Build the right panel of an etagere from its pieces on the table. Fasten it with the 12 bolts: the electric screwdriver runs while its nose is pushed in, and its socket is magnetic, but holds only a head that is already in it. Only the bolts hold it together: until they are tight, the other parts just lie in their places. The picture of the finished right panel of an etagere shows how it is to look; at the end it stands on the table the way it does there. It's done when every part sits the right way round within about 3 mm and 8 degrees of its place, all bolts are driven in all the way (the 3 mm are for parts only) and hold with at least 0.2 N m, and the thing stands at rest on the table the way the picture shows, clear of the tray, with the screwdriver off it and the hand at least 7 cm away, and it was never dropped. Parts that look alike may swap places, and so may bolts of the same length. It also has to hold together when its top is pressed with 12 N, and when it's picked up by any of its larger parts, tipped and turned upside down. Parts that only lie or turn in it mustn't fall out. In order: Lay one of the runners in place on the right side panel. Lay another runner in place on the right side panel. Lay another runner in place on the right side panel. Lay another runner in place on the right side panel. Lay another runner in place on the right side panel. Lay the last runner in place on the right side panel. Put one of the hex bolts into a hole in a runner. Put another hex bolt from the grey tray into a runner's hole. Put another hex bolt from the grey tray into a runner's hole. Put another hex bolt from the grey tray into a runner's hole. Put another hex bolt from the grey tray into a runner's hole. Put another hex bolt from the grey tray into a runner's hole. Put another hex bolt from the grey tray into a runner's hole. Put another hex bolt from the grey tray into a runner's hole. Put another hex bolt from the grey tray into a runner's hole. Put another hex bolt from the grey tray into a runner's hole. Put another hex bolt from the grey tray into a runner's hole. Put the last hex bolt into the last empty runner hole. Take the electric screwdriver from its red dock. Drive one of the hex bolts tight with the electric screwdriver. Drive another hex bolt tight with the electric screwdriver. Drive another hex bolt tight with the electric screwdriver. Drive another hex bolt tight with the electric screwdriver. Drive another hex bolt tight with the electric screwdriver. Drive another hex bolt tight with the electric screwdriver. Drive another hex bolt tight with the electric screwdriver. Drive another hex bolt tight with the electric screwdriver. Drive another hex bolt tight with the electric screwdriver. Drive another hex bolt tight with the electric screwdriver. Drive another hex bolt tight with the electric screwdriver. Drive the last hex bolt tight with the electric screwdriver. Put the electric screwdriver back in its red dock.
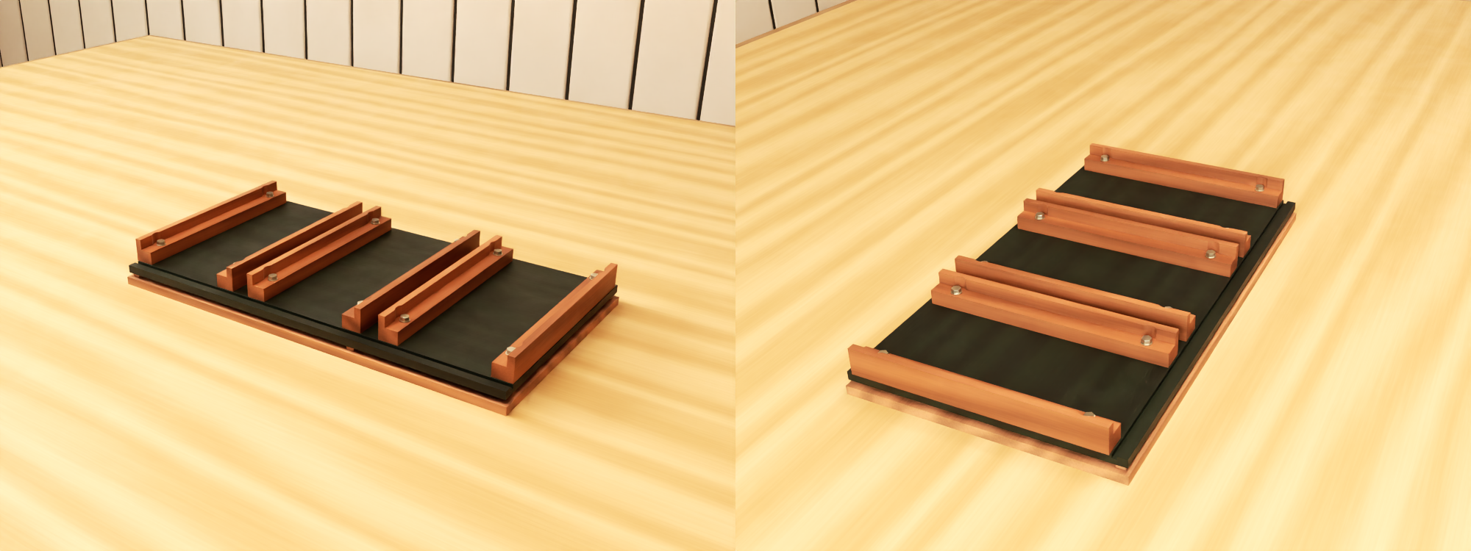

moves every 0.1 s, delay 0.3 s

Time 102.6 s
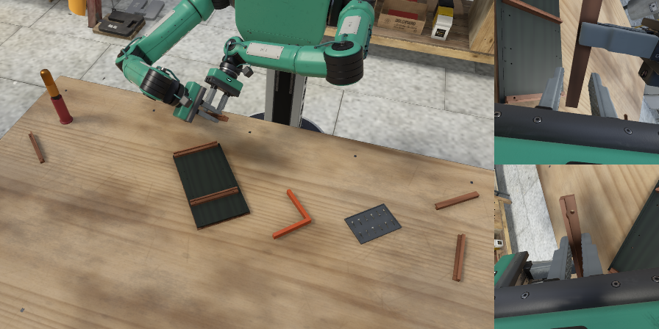C551 R478726481576565506459554427013e401728555 L471731492460555427423436494031e565673480

R499512496492493508500 L507490509508511481500
R497518494488489512500 L504493505510513479500
R497521493486486515500 L504494504511515478500
R496523493486484516500 L503494505512517479500
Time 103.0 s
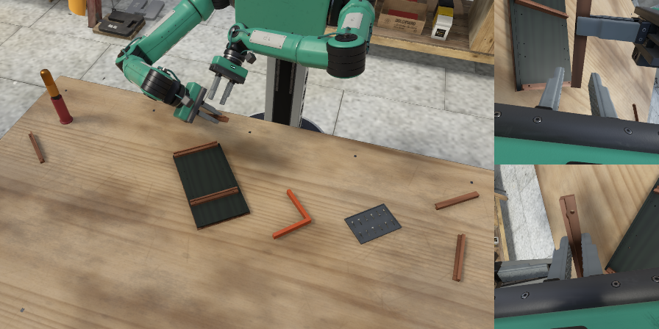C551 R478727481575566506460552425013e401728555 L475726499462561430418443495031e565667481

R495524494487483516500 L503494506513518480500
R495524495488483516500 L503494505513519481500
R495524495489482516500 L503494504514520483500
R495524494490481516500 L503495504514520484500
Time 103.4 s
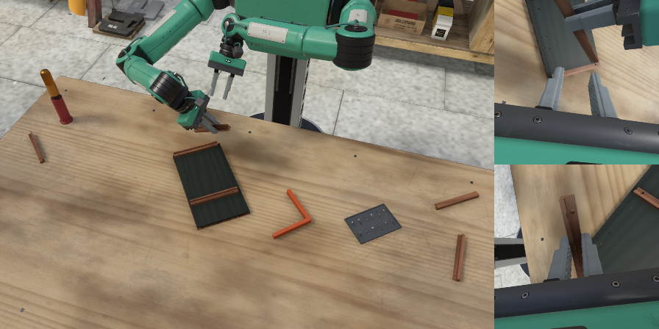C551 R476736478558582505469528409013e403726551 L477722502473583450404475510031e569662482

R495525493491481516500 L504496504515521486500
R496526493492481516500 L503495505516521487500
R495527493493481517500 L503495504514519489500
R494526493495481516500 L502496504511515493500
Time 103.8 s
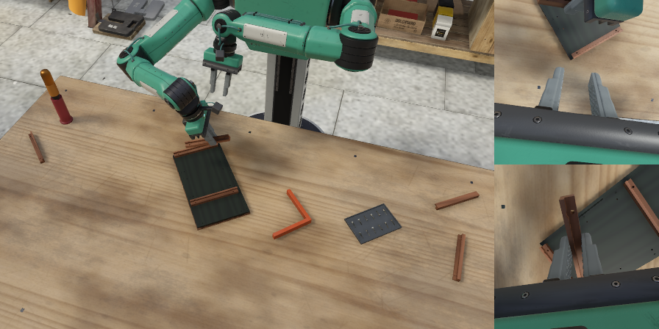C551 R473747475536593503491507401013e405723548 L478720504487596475407497535031e570663481

R494522494497483514500 L502498503507509496500
R496518496498486512500
R499510498498491508500
L501499502500500500500
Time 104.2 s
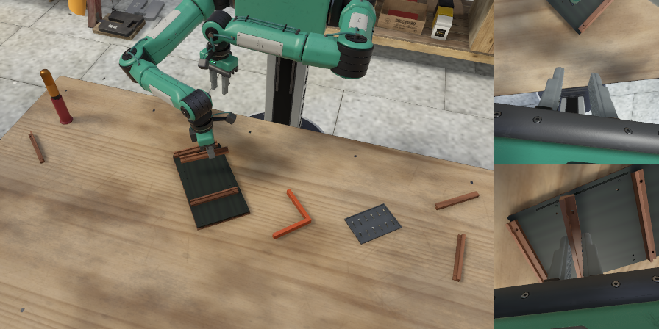C551 R471760472511599501520498402013e408722544 L478719505499600498420500560031e568668480

R500499501
hold
hold
hold
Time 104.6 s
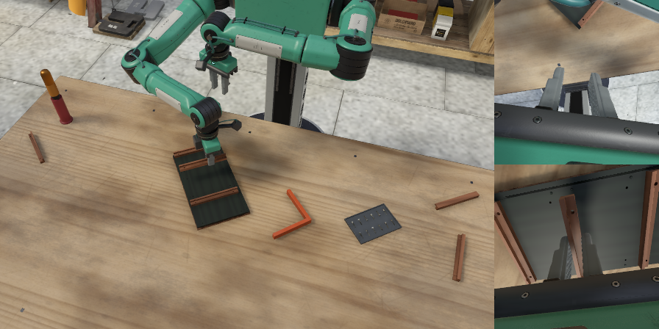C551 R470765471499600499534499406013e410721541 L478719505500600500422500562031e568669480

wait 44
R501502500
R502509500
R502517501
R501523502500499500500
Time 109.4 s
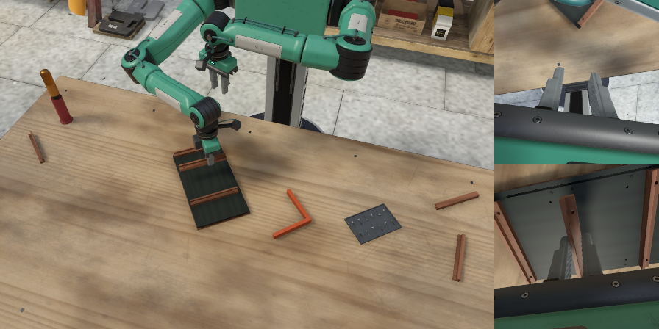C551 R469765471500600499534499406013e410721542 L478719506500600500422500562031e568669480

R501523502
R501518501
R502510501e503509501
R502506501
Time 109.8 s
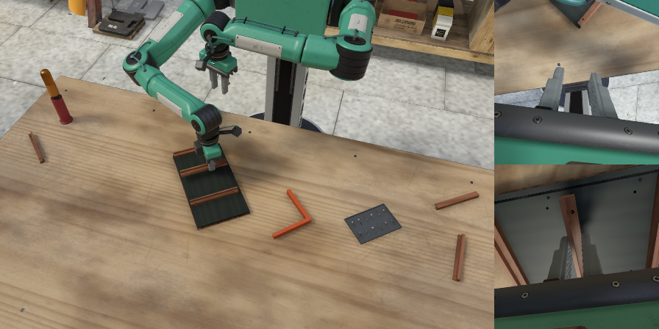C551 R470772471500600499534500406013e411724542 L478719505500600500422500562031e568669480

R501504501500500500500
L501499500
L501500500
hold
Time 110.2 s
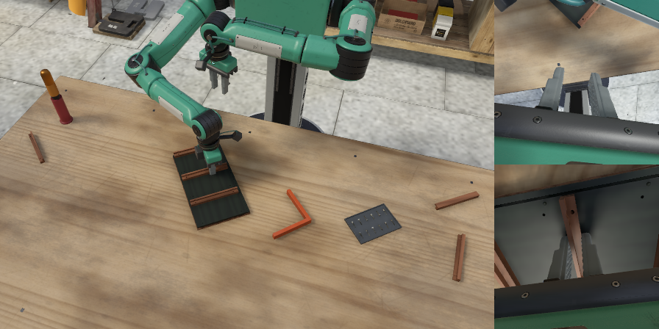C551 R470777471500600499534499406013e411727543 L478719506500600500422500562031e568669480

hold
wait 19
R501503501500500500514
R501503501500500500505
hold
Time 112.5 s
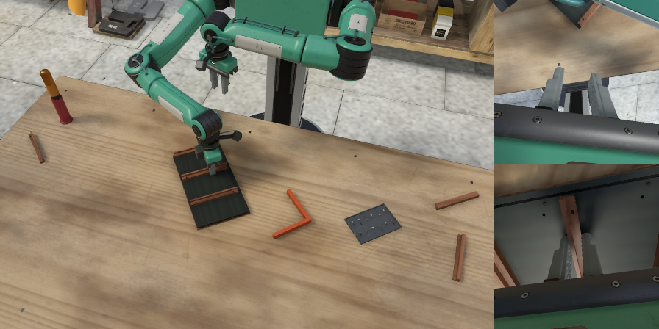C551 R470777471500600499534499406013e411727543 L478719506500600500422500562031e568669480

R500498501 L506500499500498500500
R500495501 L513500496500495500505
R500486501 L524502492500491500500e524499495
R501475501 L536505488500486500500
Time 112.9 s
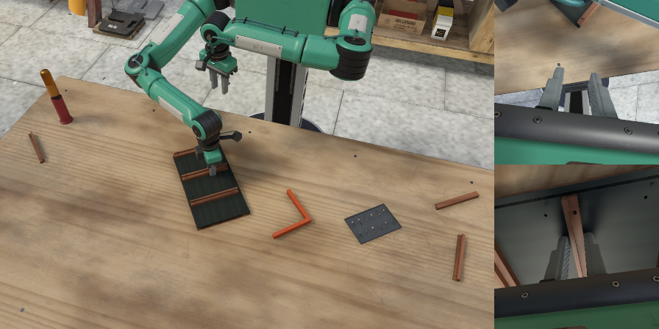C551 R470778471500600499534499406019e411728543 L478719505500600500422500562031e568669480

R501466501 L545506485500483500500
R502460500 L549506483500482500500
R502461500 L549506483500481500500e551503497
R502467501501500500500 L549506484500480500505
